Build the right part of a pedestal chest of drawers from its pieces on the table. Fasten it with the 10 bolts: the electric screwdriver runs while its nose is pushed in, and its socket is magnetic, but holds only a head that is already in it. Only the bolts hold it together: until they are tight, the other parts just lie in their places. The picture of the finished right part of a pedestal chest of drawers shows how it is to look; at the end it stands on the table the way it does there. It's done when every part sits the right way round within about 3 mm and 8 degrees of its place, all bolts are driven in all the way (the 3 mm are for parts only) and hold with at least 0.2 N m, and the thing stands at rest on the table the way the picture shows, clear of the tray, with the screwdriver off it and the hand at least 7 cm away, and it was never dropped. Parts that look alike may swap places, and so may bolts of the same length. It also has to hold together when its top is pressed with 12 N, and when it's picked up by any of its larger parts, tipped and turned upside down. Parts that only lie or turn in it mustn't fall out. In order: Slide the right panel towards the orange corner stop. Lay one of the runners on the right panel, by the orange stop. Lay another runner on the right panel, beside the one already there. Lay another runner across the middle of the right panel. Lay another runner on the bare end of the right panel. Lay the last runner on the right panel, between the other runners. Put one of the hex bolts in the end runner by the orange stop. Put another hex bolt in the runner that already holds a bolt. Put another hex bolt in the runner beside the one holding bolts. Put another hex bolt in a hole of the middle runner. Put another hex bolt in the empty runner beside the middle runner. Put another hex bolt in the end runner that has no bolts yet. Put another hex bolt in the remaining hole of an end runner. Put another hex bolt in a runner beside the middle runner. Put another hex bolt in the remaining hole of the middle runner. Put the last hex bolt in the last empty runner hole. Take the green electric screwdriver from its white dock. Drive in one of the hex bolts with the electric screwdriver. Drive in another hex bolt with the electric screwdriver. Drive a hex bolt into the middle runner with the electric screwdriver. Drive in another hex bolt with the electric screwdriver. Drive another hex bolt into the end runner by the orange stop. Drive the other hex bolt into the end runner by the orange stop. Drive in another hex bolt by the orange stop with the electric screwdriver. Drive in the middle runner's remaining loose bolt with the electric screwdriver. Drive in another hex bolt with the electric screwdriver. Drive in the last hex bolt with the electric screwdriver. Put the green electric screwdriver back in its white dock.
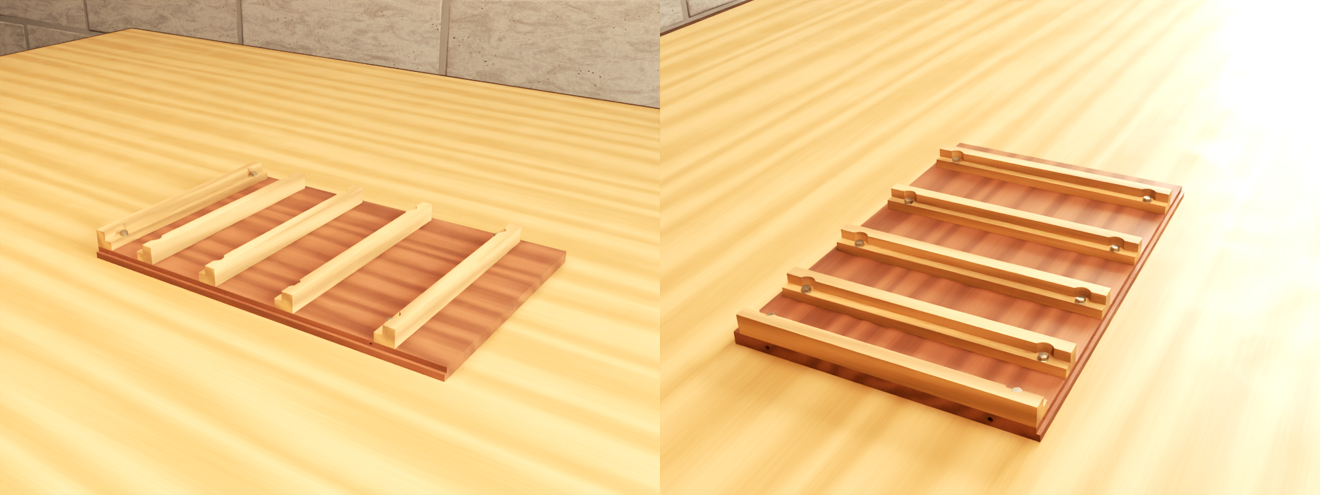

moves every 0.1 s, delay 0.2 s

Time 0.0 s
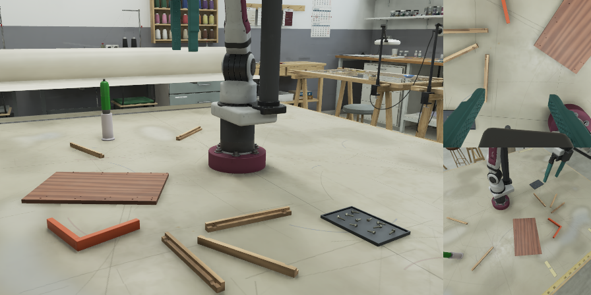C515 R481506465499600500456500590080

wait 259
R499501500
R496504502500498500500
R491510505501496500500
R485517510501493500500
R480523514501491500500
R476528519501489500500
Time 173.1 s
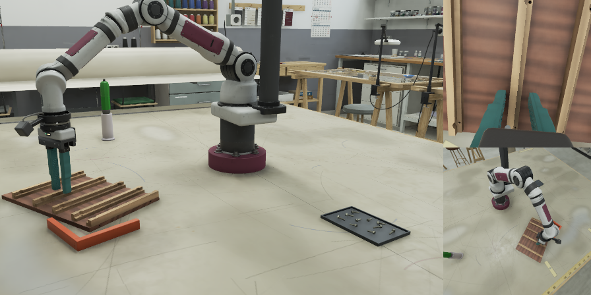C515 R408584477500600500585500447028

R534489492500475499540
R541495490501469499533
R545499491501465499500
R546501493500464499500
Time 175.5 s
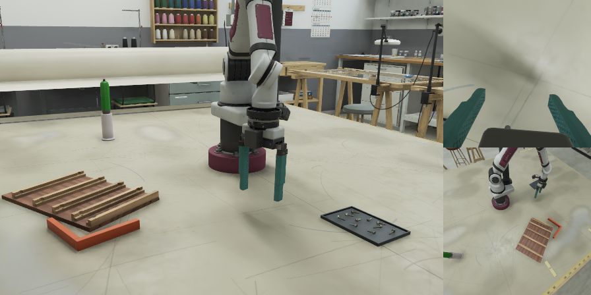C515 R526580456498600500418499557080

R547500492500464498500
R547499492500464498500
R548499492500464499500
R548499491500464499500
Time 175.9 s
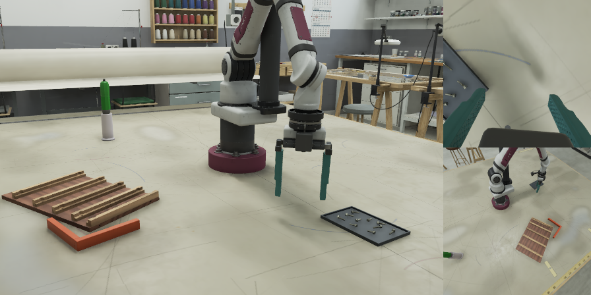C515 R543580454499600500401499513080

R543499491500467498500
R537499492500471498500
R527499494500479499500
R518500496500487499500
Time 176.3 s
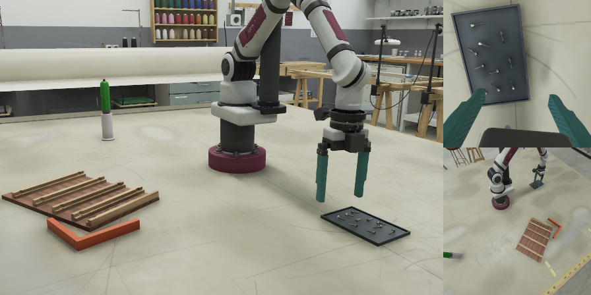C515 R562579450499600500407499463080

R510500497499494499500
R503500499499498499500
hold
hold
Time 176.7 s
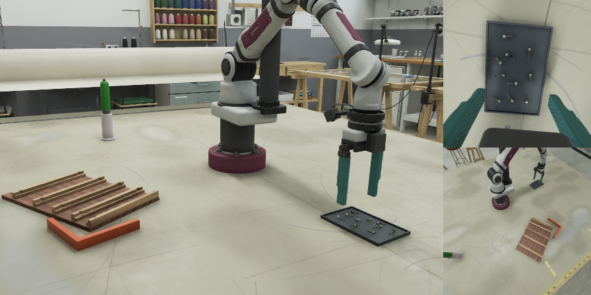C515 R569579449499600500415499447080

hold
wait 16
R501501500500499500460
R501501501501496498460
R501501502501492496460
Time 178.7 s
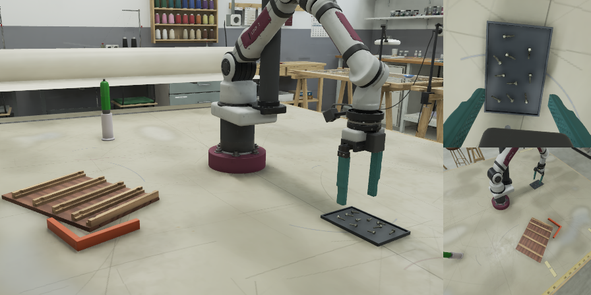C515 R569579449500600500415500447080

R502500504500486492460
R503500506500480489460
R503500507499476487468
R503500508497474486500
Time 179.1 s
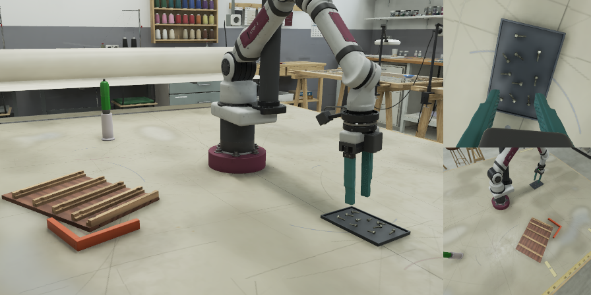C515 R570579450509600501425507434037

R503499509496475486500
R503499509495475486500
R502500508494476486500
R502500507493477486500
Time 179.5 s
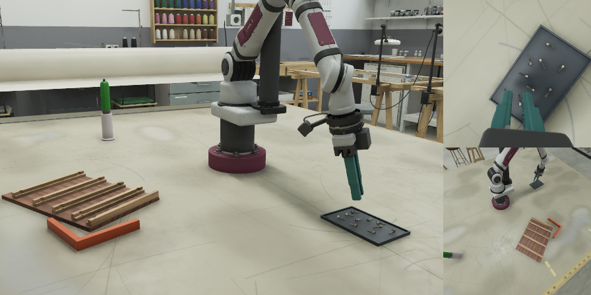C515 R571579454530595504462516409012

R502500508492477486500
R501501507491479487500
R500504506491482488500
R500508505493486490500
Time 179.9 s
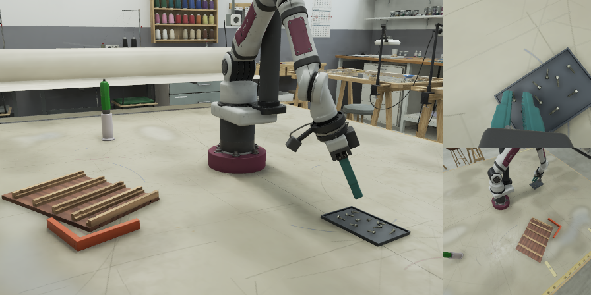C515 R572579458547588506497509400012

R501512504495491494500
R501513502497495497500
R501511501
R501507500
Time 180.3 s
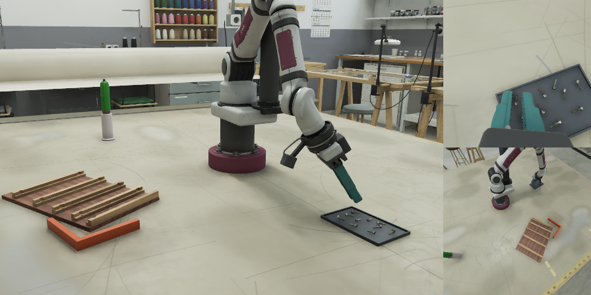C515 R572583459555583507512501401012

R500504500
hold
hold
hold
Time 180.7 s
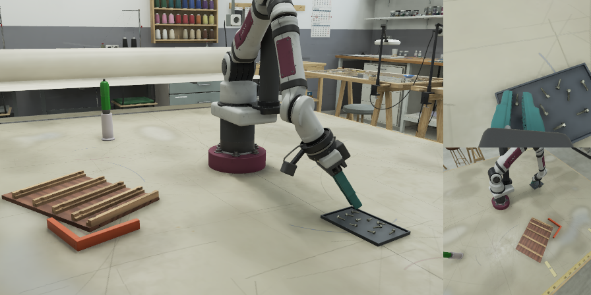C515 R572586459555583508513500401012

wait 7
R500501500
R500503499
R500505499
R500507500500499500500
R501507500
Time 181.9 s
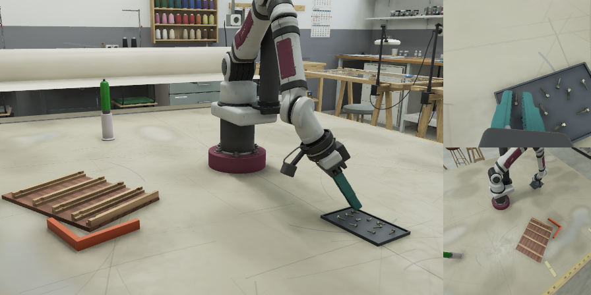C515 R572587459555583507513500401012

R501506499
hold
R499501500
R499500500500500500488
